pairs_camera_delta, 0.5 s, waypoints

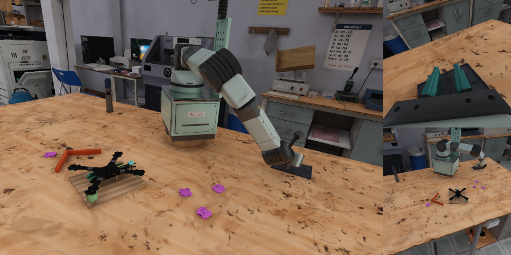R 420 123 903, 64 17 75, 69 31 -66, 30. Camera 1220, 7 -93 -37

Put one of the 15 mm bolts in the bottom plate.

position x=-1 y=+4 z=+1 rotation rx=-0.1 ry=-0.1 rz=-0.5 grip=-21
